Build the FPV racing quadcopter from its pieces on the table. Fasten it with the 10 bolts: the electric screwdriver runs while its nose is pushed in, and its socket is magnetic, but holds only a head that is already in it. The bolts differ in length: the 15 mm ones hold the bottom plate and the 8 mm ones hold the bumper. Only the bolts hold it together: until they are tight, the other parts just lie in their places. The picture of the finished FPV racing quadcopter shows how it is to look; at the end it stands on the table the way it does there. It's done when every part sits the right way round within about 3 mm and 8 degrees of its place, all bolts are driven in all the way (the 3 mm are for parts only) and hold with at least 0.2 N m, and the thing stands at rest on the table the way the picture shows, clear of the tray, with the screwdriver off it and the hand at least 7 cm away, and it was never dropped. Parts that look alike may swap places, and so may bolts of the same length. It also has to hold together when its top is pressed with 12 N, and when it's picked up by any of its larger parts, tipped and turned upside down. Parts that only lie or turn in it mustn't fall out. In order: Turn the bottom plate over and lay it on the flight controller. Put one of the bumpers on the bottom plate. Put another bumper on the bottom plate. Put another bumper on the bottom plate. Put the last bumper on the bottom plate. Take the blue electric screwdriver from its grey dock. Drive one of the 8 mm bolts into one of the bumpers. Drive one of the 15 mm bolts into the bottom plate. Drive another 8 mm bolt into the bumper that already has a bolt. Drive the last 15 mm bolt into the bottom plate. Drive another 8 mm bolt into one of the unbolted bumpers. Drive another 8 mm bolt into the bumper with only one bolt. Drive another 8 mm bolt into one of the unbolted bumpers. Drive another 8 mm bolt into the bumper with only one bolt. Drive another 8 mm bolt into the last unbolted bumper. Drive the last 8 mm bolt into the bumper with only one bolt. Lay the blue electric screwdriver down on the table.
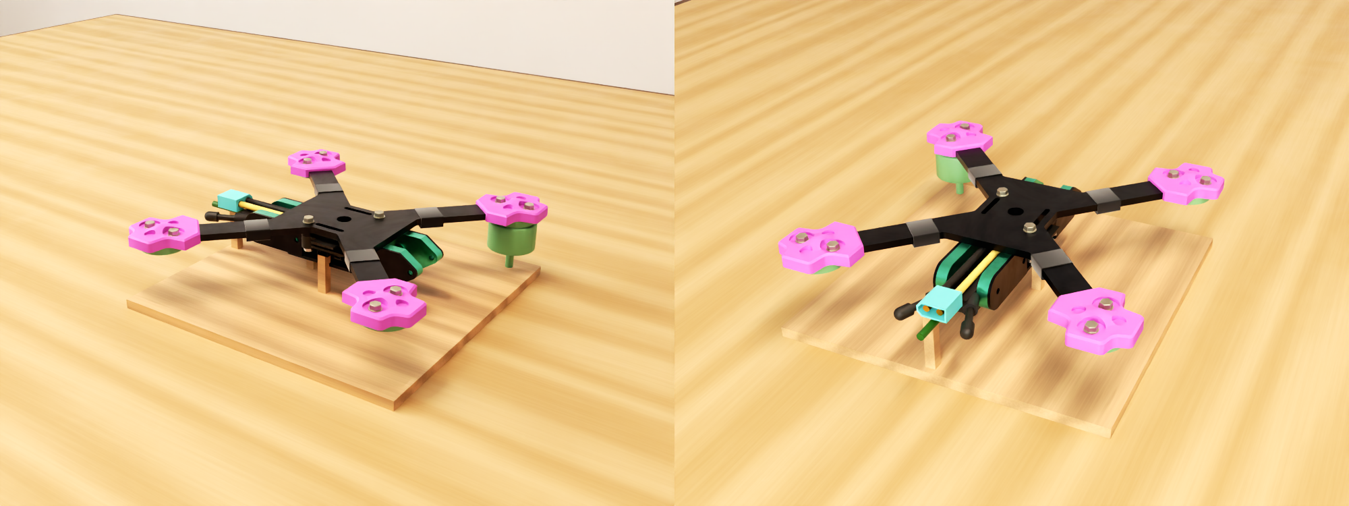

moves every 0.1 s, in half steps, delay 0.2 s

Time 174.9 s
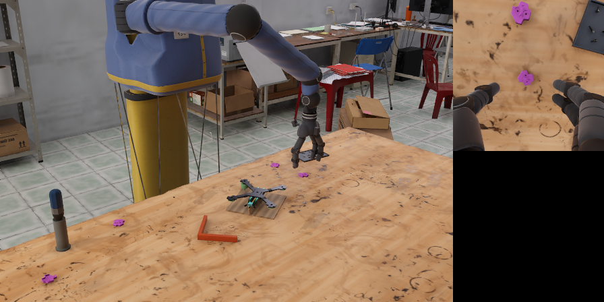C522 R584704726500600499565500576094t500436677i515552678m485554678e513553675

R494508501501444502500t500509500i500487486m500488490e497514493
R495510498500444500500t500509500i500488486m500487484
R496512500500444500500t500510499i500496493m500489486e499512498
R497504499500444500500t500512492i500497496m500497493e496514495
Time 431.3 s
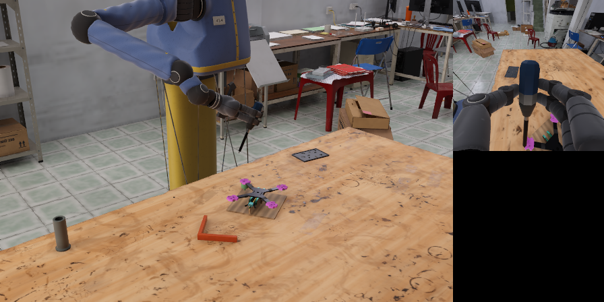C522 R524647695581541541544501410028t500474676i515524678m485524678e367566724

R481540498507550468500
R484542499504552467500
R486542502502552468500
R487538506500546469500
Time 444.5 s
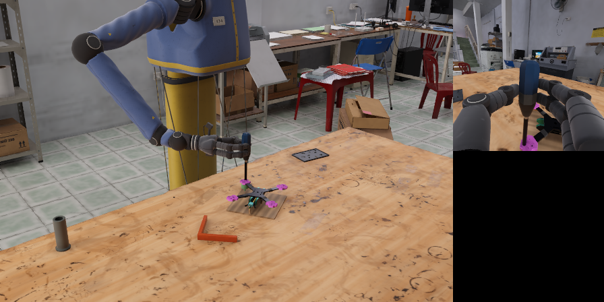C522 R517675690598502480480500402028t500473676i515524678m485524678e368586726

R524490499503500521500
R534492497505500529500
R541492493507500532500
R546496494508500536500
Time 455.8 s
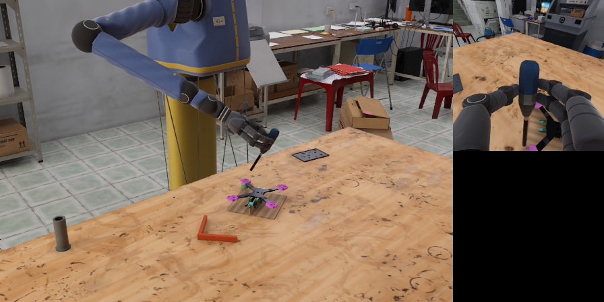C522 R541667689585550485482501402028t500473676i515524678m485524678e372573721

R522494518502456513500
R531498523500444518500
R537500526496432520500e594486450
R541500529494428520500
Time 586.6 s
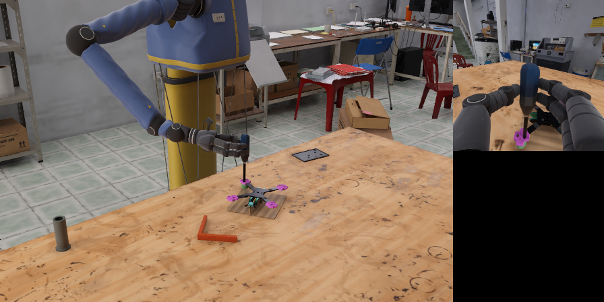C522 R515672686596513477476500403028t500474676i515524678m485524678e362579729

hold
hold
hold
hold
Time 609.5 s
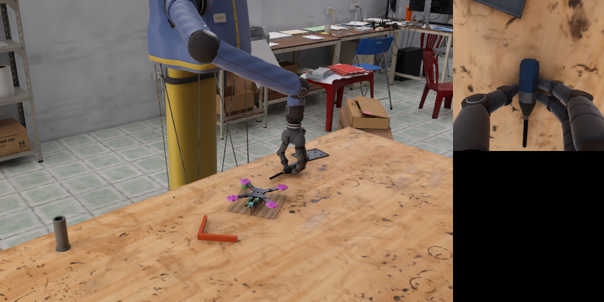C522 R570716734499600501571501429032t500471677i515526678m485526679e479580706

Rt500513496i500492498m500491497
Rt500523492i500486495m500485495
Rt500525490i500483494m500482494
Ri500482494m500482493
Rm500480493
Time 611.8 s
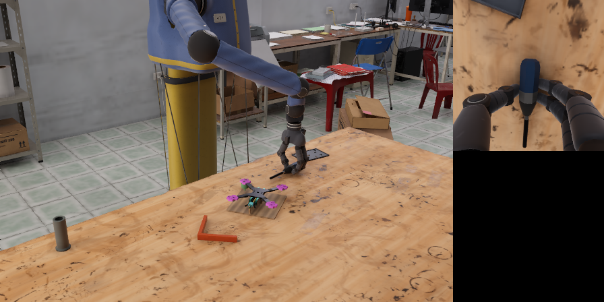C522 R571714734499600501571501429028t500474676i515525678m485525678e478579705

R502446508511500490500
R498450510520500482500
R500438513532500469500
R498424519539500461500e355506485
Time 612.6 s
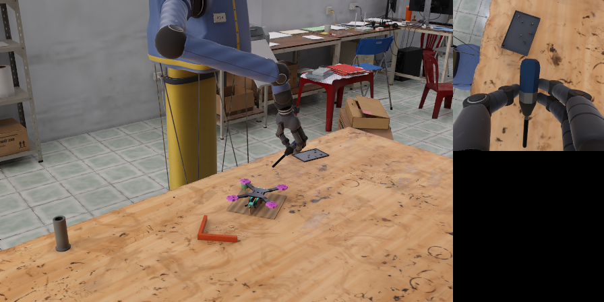C522 R572687743536585538571501429028t500474676i515525678m485525678e438577701

R515458582551500449500e416562525
R513476582548502452500
R512488581546502453500e455586531
R511496579544502454500
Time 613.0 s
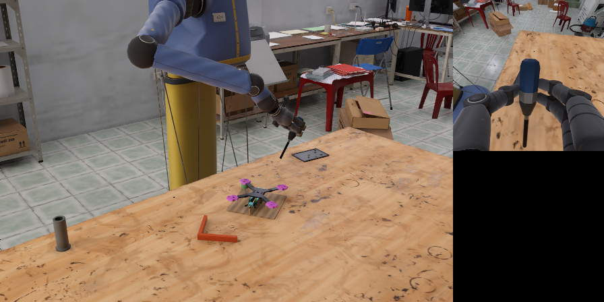C522 R575677757558555560571501430028t500474676i515525678m485525678e420589706

R511500573540502459500
R509504565533502466500
R506506550525502474500
R507510541519502480500
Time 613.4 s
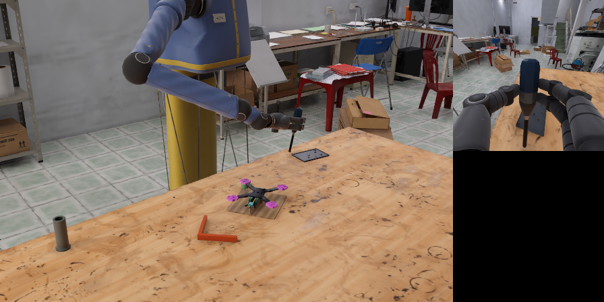C522 R578676774570514570571501430028t500474676i515525678m485525678e417608713

R506514530512502488500
R503518521e511526510
R502516513
hold
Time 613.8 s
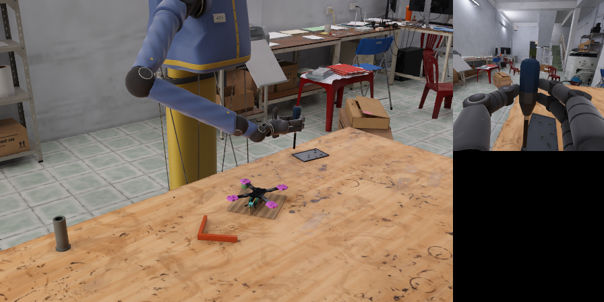C522 R579678779571501571571501429028t500474676i515525678m485525678e418618717

R500500504
hold
hold
hold
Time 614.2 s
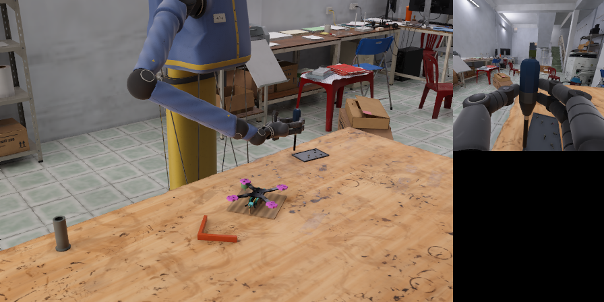C522 R579680780571501570570501429028t500474676i515525678m485525678e419618717

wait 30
Ri500480493
hold
hold
hold
hold
hold
hold
hold
hold
hold
hold
hold
Rt500522492
hold
hold
hold
hold
hold
hold
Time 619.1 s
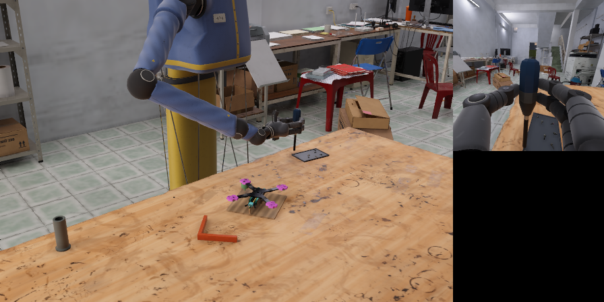C522 R579680780571501570570501429028t500474676i515524678m485524678e419618717

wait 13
Ri500480492
hold
hold
Ri500481493
R500498500t500523491
R499506498501500497500
R498512496
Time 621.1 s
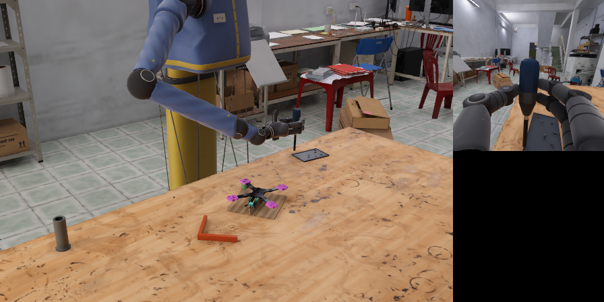C522 R579680780571501570570501429028t500474676i515524677m485524678e419618717

R499512498
R500508500
R500506504
R500504504
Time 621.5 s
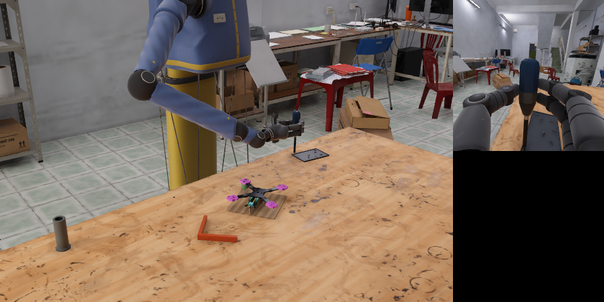C522 R579683779571499570570500429028t500474676i515524677m485524678e419620718

R500500504
hold
hold
hold
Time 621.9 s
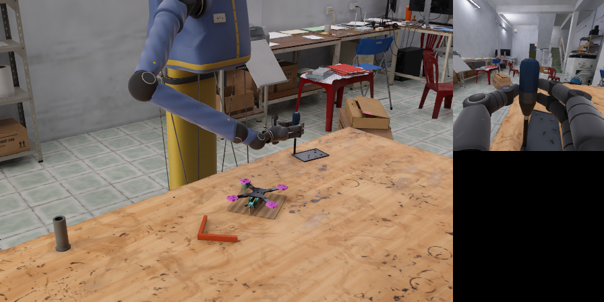C522 R579684779571499570570500429028t500474676i515524677m485524678e420621718

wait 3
R502498504
R504498505
R507496505
R512496506
R516498506
R518498505
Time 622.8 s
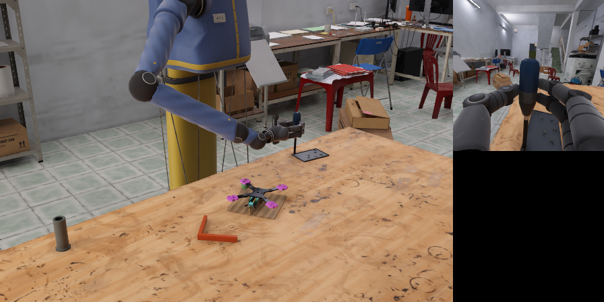C522 R580684780571500570570500429028t500474676i515524677m485524678e421621718

R518496500
R518498496
R516498492
R513496489
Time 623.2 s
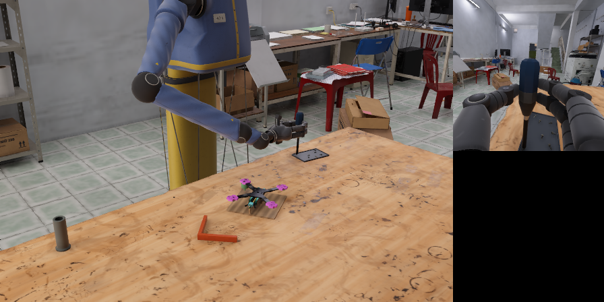C522 R584684779571499570570500429028t500474676i515524677m485524677e424622719

R511496490
R508498494499500498500
R505498497
hold
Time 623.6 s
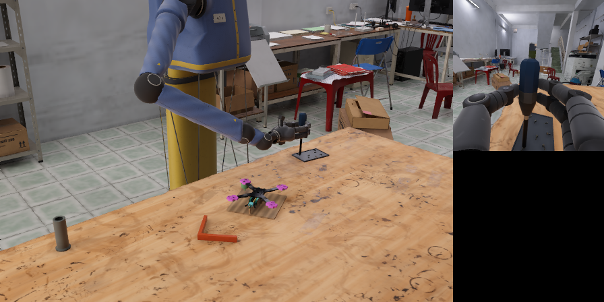C522 R586684777571499571571500429028t500474676i515524677m485524677e426623718

hold
hold
R501498502500500500500e461586561
R501494502
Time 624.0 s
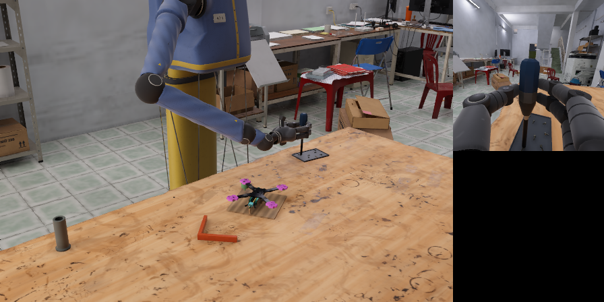C522 R587684777571499571571500429028t500474676i515524677m485524677e426623719

R496490502
R498484501
R507478505
R508480512
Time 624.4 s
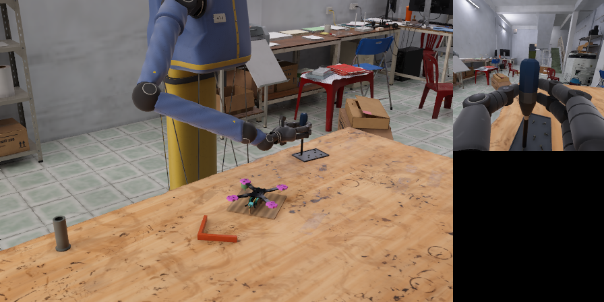C522 R587683777571499571571500429028t500474676i515524677m485524677e421633726

R513480518
R510486517
R507492510
hold
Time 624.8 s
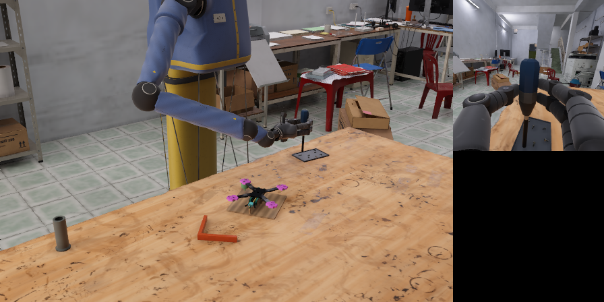C522 R589680779571499571571500429028t500474676i515524677m485524677e422633726

hold
R499496503
hold
hold
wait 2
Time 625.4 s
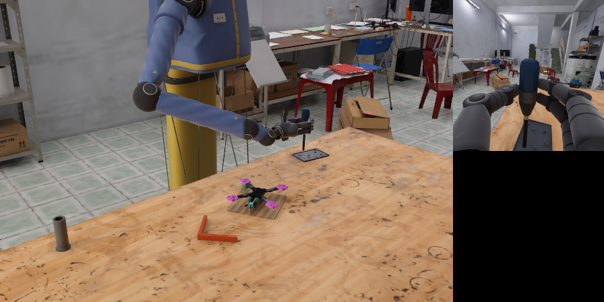C522 R589680779571499571571500429028t500474676i515524677m485524678e422634726

hold
Rm500482494
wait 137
R502494504
R503484505
R511480508t500524491
R528486511
R540496514496502502500
R537502511493504508500e525494492
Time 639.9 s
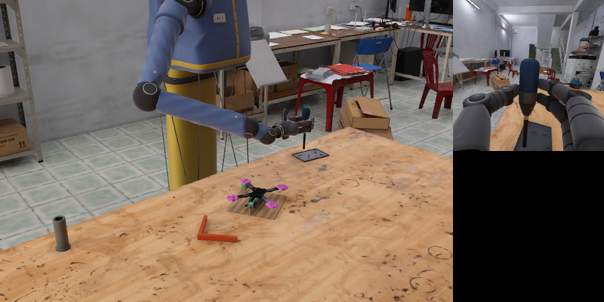C522 R591678780571499571571500429028t500474676i515524677m485524678e424634726

R528502511485508516500
R528502511478512524500
R536504516474516533500
R549510519470522543500
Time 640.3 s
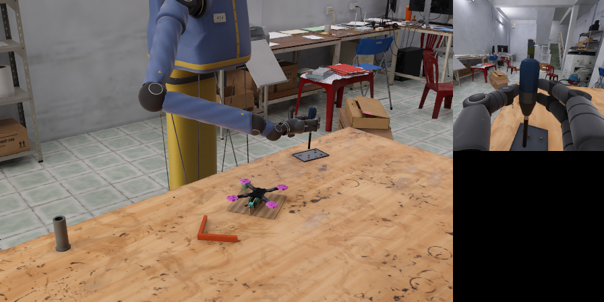C522 R599679782574513566567500426028t500474676i515524677m485524678e428631723

R557512521467524551500e579464471
R560516522467526556500
R557518521471524556500
R547520519477522549500e636462488
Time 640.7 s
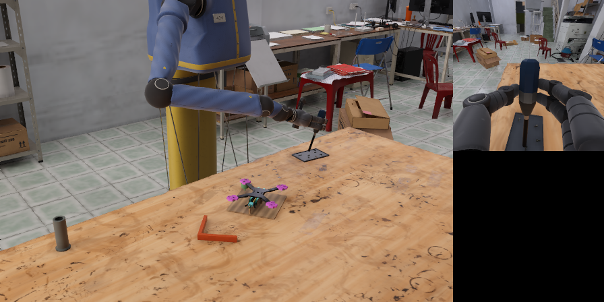C522 R611684786572551547553504415028t500474676i515524677m485524678e444625718

R536516516483518539500
R523510511488514530500
R517510507492508524500
R513514505494506516500
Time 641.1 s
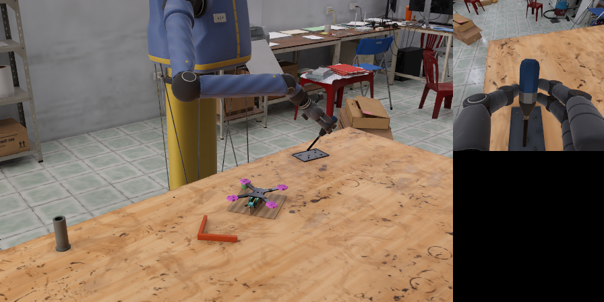C522 R618689787560574532540507409028t500474676i515524677m485524678e468619717

R510518506
R502520504
R494516501499500503500
R492508502
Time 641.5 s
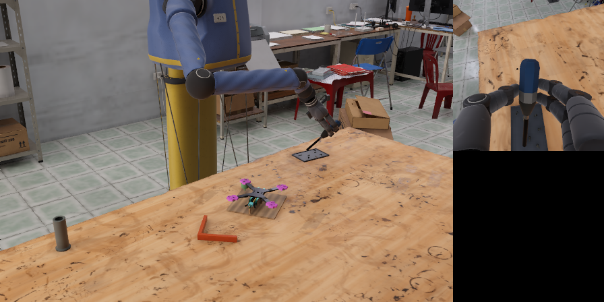C522 R620694788554580527536508407028t500474676i515524677m485524678e475619719

hold
hold
hold
hold
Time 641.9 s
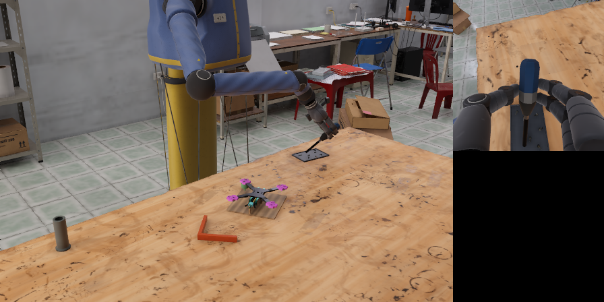C522 R619695788553580527536508407028t500474676i515524677m485524678e475620719

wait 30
Rm500483495
hold
hold
Rm500482494
hold
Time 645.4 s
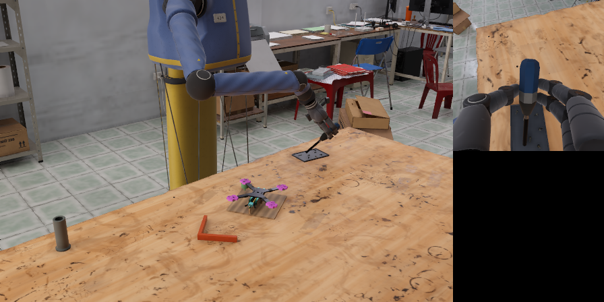C522 R619695788553580527536508407028t500474676i515524677m485524678e475620719

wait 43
R494496501
R484500499
R479502497
R481506498e484496494
R487504500
R491502500
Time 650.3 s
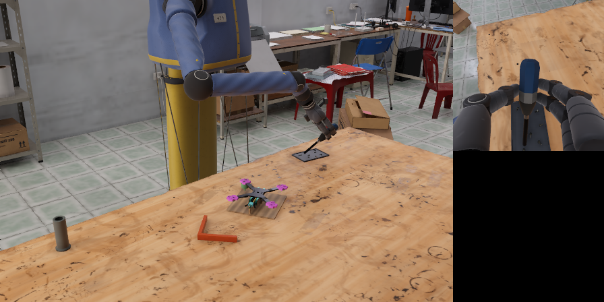C522 R616696787553580527536508407028t500474676i515524677m485524678e471620718

R491498500
R493498499
R494498501t500523491
R496498502m500481493
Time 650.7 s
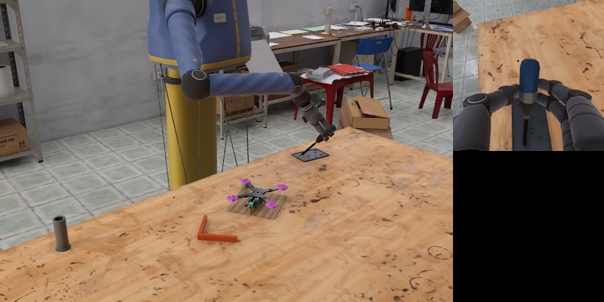C522 R614697787553580527536508407028t500474676i515524677m485524678e469620718

R496500502
R496502502
R496506506500496504500
R495506513498492510500m500482494
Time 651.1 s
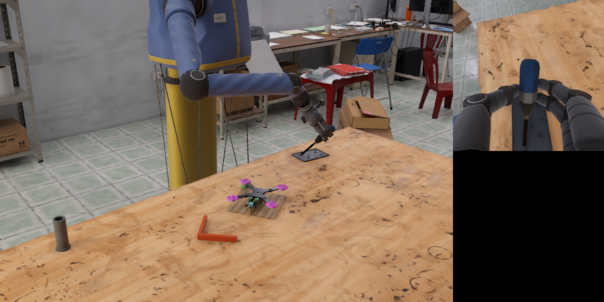C522 R613698786553580527536508407028t500474676i515524677m485524678e469620718

R497504512495492509500
hold
R499496503
hold
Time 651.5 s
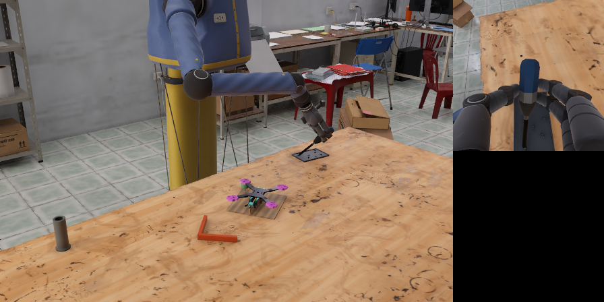C522 R613700788547584528540508409028t500474676i515524677m485524678e473619718

hold
hold
hold
hold
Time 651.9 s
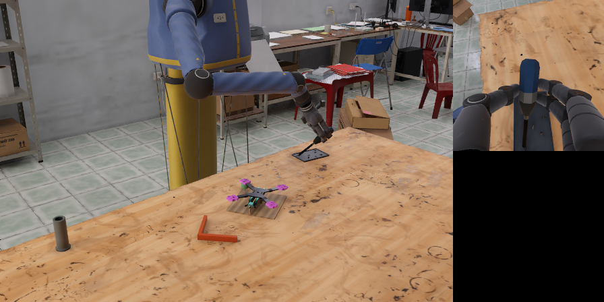C522 R612700788547584528540508409028t500474676i515524677m485524678e473619718

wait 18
R502494504
R504490505
R510486506
R512484507
R515482508
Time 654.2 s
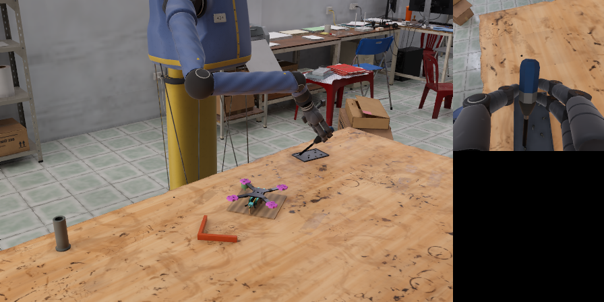C522 R613699788547584528540508409028t500474676i515524677m485524678e474618718

R517482507
R515486508
R511492508
hold
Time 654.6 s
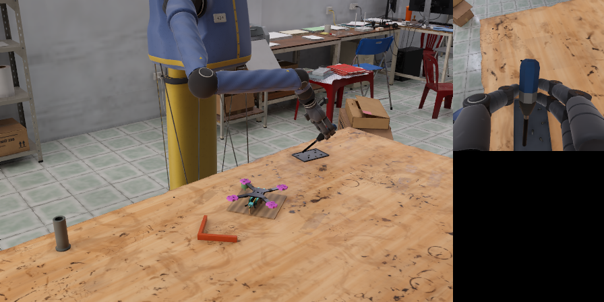C522 R617696790547583528540508409028t500474676i515524677m485524678e478618718

hold
hold
hold
hold
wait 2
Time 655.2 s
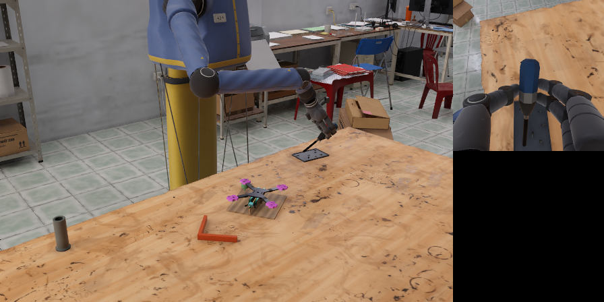C522 R617696790547583528540508409028t500474676i515524677m485524678e479618719

hold
hold
hold
hold
hold
hold
hold
hold
hold
hold
hold
hold
hold
hold
hold
hold
hold
hold
hold
hold
Rm500481493
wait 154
Rm500480492
hold
hold
Ri500482494m500481493
hold
hold
hold
hold
hold
hold
hold
hold
hold
hold
hold
hold
hold
hold
hold
hold
hold
hold
hold
hold
hold
hold
hold
hold
hold
hold
hold
hold
hold
hold
hold
hold
R498494501
R493494495501502497500
R486494489502506495500
R481496485502506495500
R482496486502506495500e463502491
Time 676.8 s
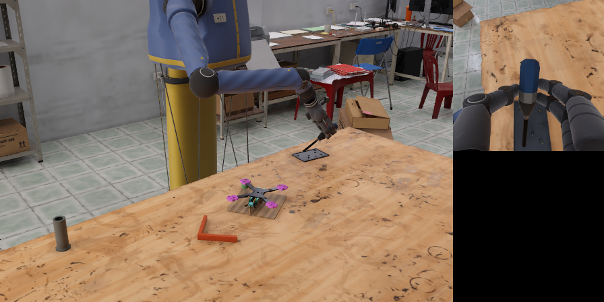C522 R617696789549583528539508408028t500474676i515524678m485524678e475618718

R485500492
R487504495
R488502499
R489500501
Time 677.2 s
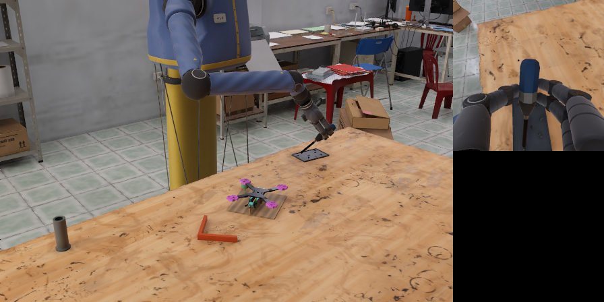C522 R613696786552581527536508407028t500474676i515524678m485524678e469619717

R492500502
R493500499
R493500499
R494500501
